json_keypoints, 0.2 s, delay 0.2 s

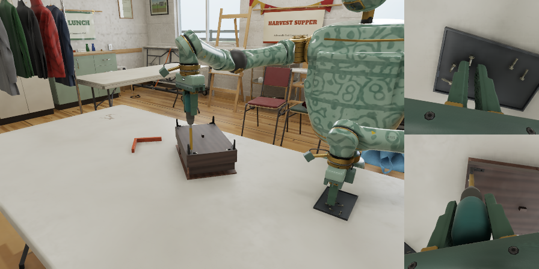R 633 -365 261, 1 0 -100, -27 -96 0, 34. L 489 83 27, 0 0 -100, -100 -9 0, 10. Base. Camera 1269 240 515, -70 -61 -36, -65 76 -1
{"right": {"points": [631.6, -365.0, 380.7, 639.9, -338.8, 260.7, 625.4, -391.0, 260.6]}, "left": {"points": [489.2, 83.0, 146.7, 474.1, 81.5, 26.7, 503.6, 84.3, 26.6]}, "base": [0.0, 0.0, 0.000]}

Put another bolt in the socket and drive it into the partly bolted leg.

{"right": {"points": [631.6, -364.3, 377.4, 635.3, -354.5, 257.5, 629.9, -373.8, 257.4]}, "left": {"points": [489.1, 83.2, 146.7, 469.1, 81.2, 26.8, 508.5, 84.9, 26.7]}, "base": [0.0, 0.1, 0.000]}
